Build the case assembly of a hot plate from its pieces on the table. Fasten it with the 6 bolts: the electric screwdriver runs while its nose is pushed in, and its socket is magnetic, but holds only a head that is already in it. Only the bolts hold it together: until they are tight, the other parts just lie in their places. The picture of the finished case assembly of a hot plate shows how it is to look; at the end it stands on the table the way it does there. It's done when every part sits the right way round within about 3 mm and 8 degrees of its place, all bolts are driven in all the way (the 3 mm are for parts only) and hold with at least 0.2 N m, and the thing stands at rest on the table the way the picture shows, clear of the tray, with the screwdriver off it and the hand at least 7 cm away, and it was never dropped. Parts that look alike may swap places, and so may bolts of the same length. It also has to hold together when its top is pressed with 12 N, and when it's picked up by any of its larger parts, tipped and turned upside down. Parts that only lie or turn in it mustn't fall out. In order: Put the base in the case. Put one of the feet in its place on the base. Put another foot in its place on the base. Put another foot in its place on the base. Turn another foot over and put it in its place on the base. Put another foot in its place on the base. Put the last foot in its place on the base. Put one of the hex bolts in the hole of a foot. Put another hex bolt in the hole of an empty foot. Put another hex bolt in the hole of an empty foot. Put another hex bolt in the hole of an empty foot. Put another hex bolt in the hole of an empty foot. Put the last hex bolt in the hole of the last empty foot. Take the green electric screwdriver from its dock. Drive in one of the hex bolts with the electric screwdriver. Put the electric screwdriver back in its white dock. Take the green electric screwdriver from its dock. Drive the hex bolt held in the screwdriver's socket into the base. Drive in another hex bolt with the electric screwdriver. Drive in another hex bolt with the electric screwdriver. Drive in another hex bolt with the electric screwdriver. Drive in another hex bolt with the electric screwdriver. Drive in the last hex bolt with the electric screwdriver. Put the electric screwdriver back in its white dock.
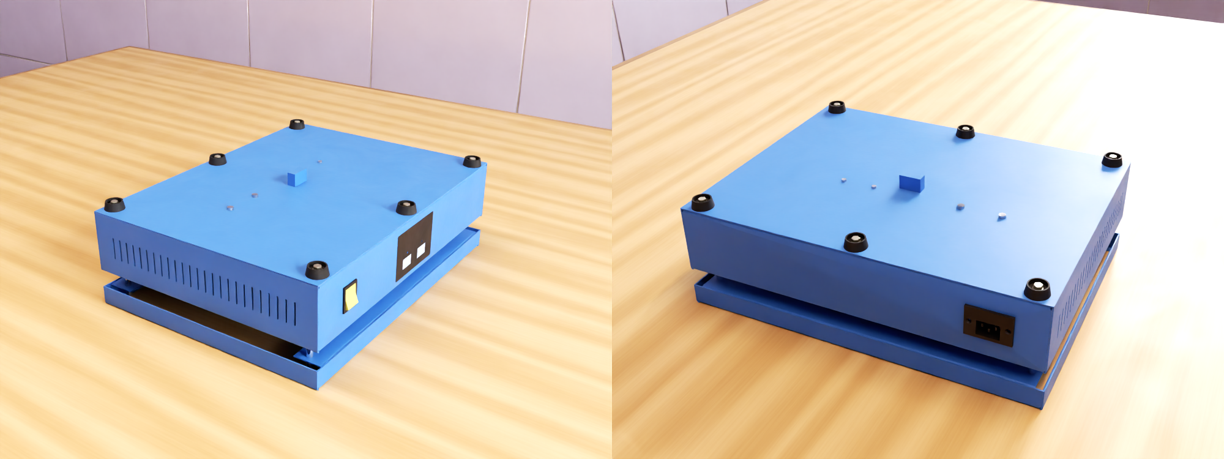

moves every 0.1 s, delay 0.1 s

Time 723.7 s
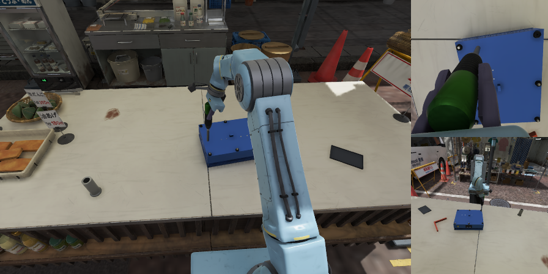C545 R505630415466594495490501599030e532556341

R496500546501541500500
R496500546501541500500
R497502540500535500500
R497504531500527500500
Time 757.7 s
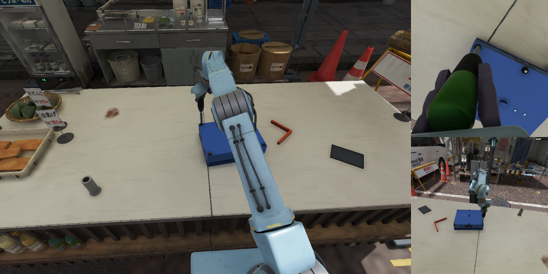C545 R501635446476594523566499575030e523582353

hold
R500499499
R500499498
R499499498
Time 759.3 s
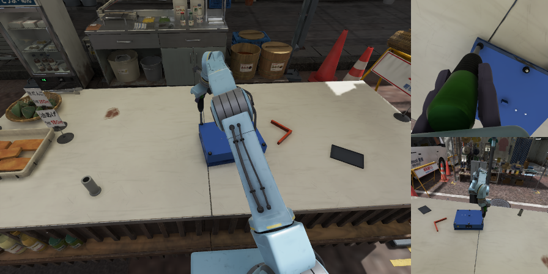C545 R500635445476594523566499575030e522580353

hold
hold
hold
hold
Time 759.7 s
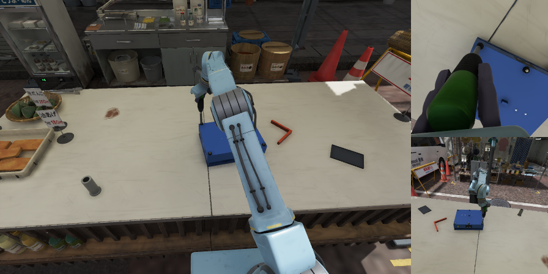C545 R500635445476594523566499575030e522580353

hold
hold
hold
hold
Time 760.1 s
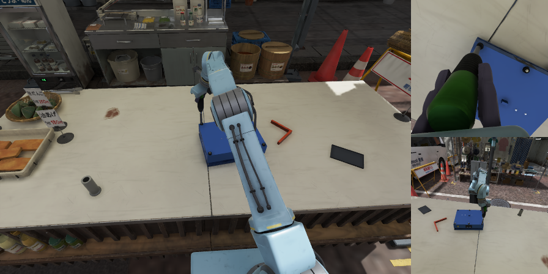C545 R500635445476594523566499575030e522580353

hold
hold
hold
hold
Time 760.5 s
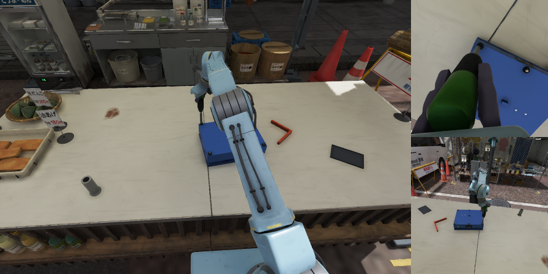C545 R500635445476594523566499575030e522580353

hold
hold
hold
hold
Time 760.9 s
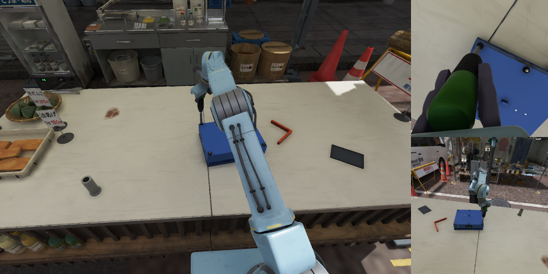C545 R500635445476594523566499575030e522580353

hold
hold
hold
hold
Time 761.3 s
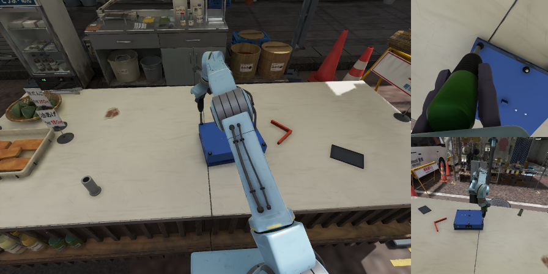C545 R500635445476594523566499575030e522580353

hold
hold
hold
hold
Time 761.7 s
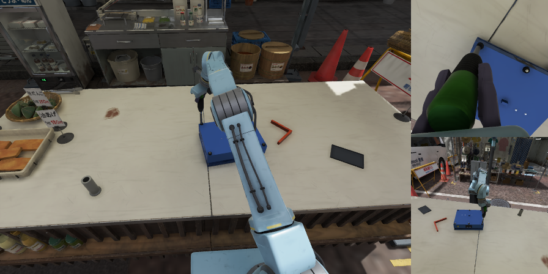C545 R500635445476594523566499575030e522580353

hold
hold
hold
hold
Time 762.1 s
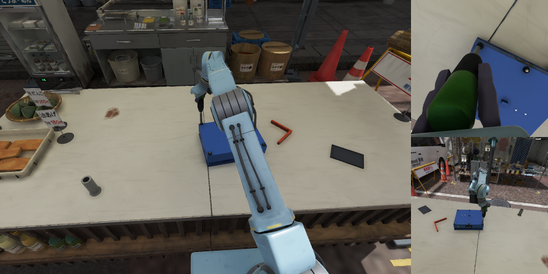C545 R500635445476594523566499575030e522580353

hold
hold
hold
hold
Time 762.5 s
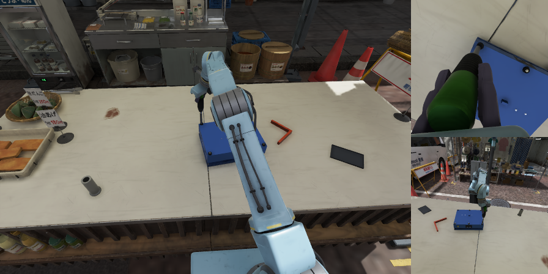C545 R500635445476594523566499575030e522580353

hold
hold
hold
hold
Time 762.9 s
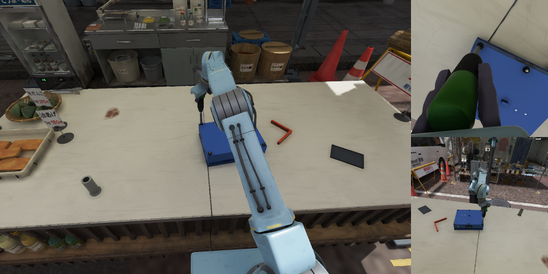C545 R500635445476594523566499575030e522580353

hold
hold
hold
hold
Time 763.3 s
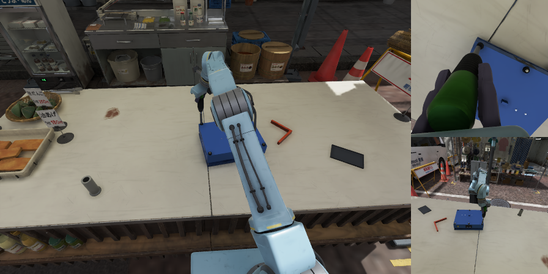C545 R500635445476594523566499575030e522580353

hold
hold
hold
R501500499
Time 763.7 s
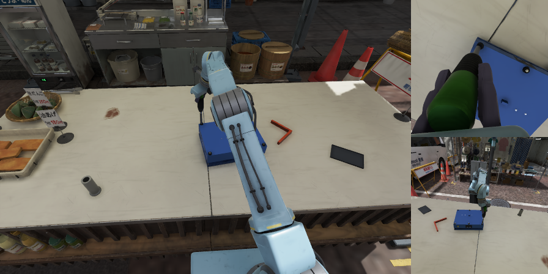C545 R500635445476594523566499575030e522580353

R502500497
R503499496
R503499496
R503499496
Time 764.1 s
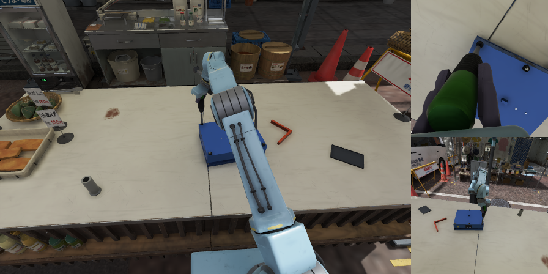C545 R501635444476594523566499575030e522578352

R503499497
R504499496
R504499496
R503499496
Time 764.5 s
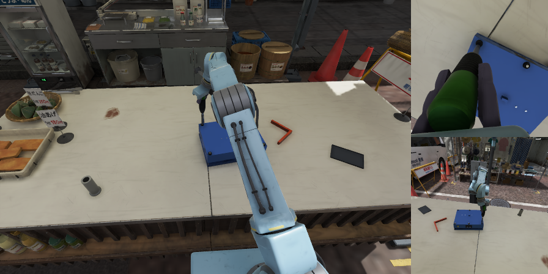C545 R503635442476594523566499575030e523575350

R503499497
R503499497
R503502496
R502502497
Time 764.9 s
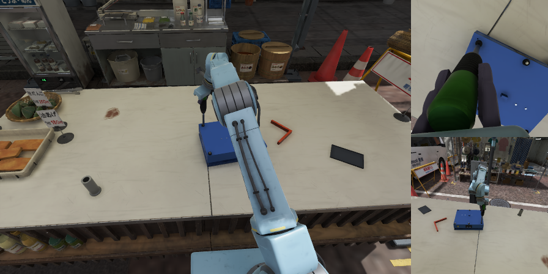C545 R504634441475594524566499575030e523572349

R502502498
hold
hold
hold
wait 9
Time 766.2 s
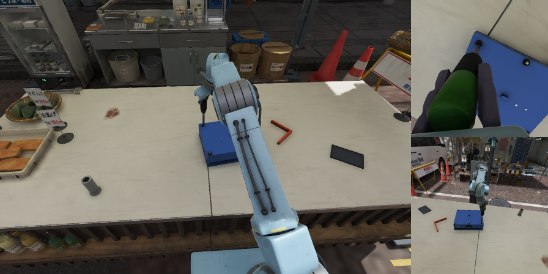C545 R504634441475594524566499575030e523571349

hold
hold
R501501499
R501500499
R500498499499500499500
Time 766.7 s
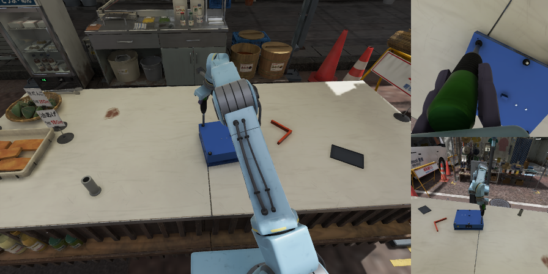C545 R504634441475594524566499575030e523572349

R500495499
R500493500
R500492500
R500492500
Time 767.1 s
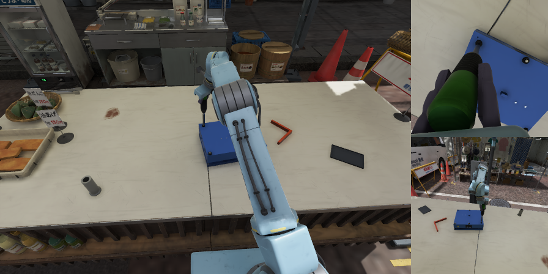C545 R504633441476594523566498575030e523571349

R500493500
R500494500
R500496500
R500497500
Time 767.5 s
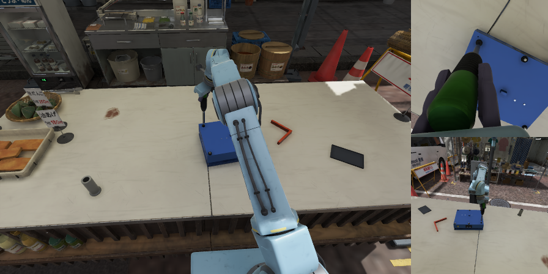C545 R504630441476594523566499575030e523571348

hold
hold
hold
hold
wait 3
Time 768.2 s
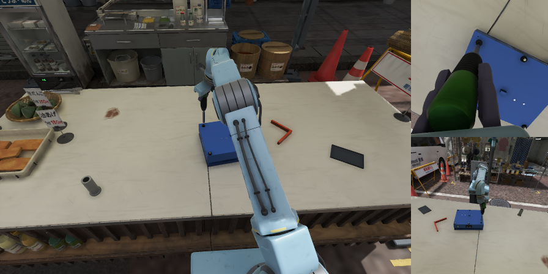C545 R504630441476594523566498575030e523571348

hold
hold
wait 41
R500496499
R500491499499500500500
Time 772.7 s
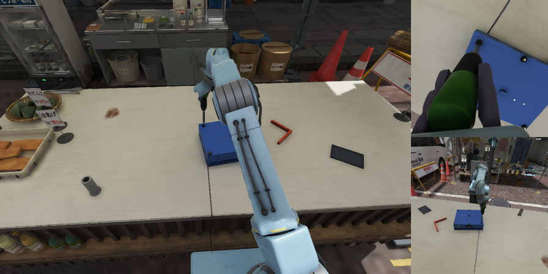C545 R504630441476594523566499575030e523571348

R500484496
R501478491500499500500
R502471480501498501500
R503467469501497501500
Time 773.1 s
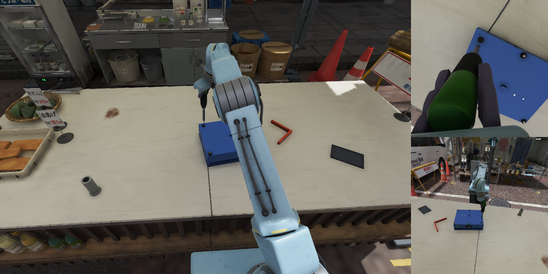C545 R505622438476594523566499575030e524563344

R504467462501496502500
R504468459501496502500
R505469458501495502500
R505468458501495502500
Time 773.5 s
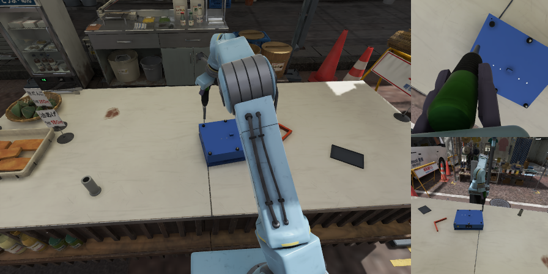C545 R506609422472593523561499579030e526544328

R506468459500496502500
R506468459500496502500
R505468460501495502500
R505468460501495502500
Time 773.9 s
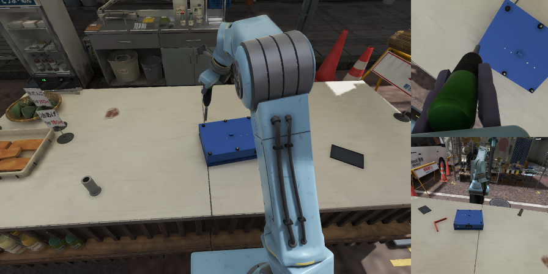C545 R508595404467592522556499583030e531530311

R504468459501495502500
R503468460501496502500
R504466460500496502500
R505466461500495502500
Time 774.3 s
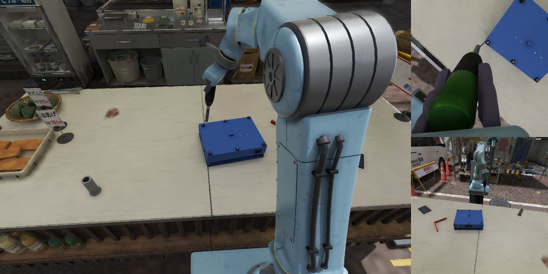C545 R510582386463590522550499587030e538522293

R505467461501495502500
R505467460501496502500
R505467460500496502500
R505468461500495502500
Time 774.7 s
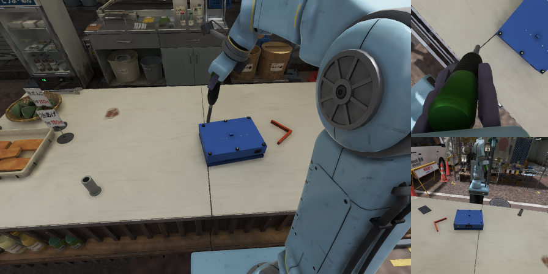C545 R512568369459589521544499590030e545517276

R505467459501495502500
R506468458501496502500
R506467458500496502500
R506467459500495503500
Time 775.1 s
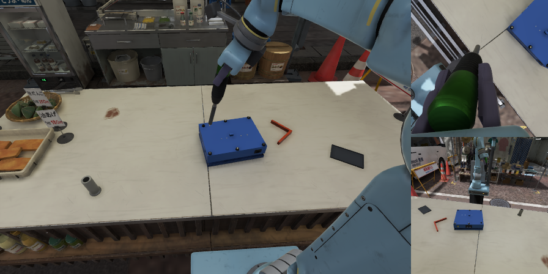C545 R515554351456588519538499593030e553516260

R505466460500495503500
R504466460500496502500
R503465459501496502500e518502472
R504466457501496502500
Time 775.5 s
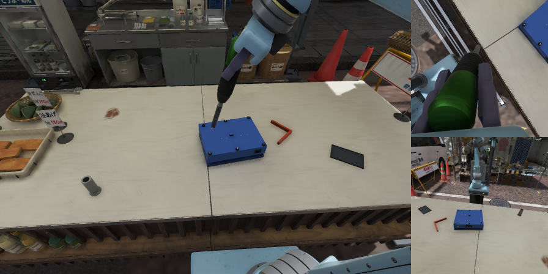C545 R517540334451586516532500595030e560518247

R506467458500495503500
R505469460500495503500
R504470463500496502500
R504470465500496502500
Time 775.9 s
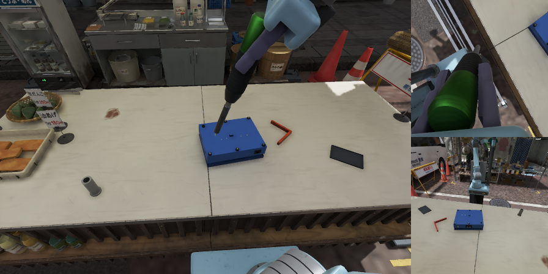C545 R519527316447584514525500597030e566521238

R503476472500497502500
R503484481500498501500
R501492490e506502499
R500497497
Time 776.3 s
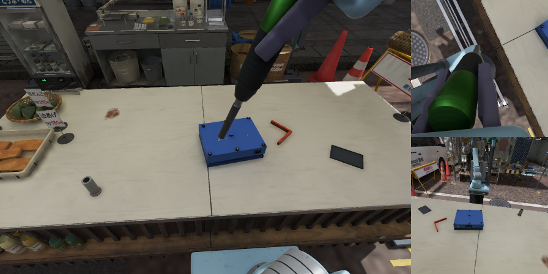C545 R520519305445583512521500598030e569522235

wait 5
R500499500
hold
hold
hold
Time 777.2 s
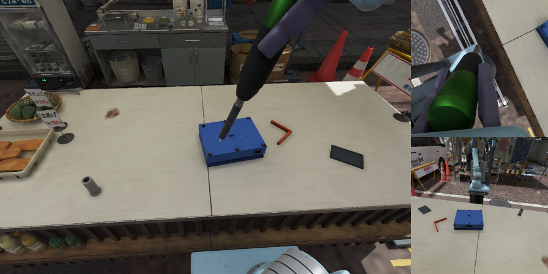C545 R520518305445583512521500598030e570522235

hold
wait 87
R500501503
R499506509500502500500
R498513517499504499500
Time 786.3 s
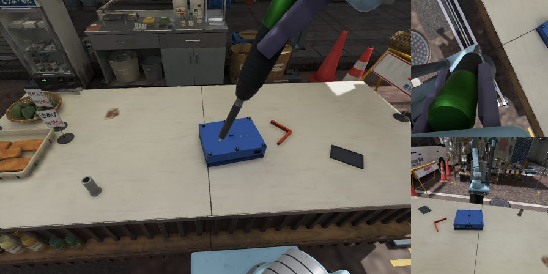C545 R520520307445583513522500597030e569522235

R497522526499506498500
R496528535499508498500
R496530540499509498500
R496531542499509498500
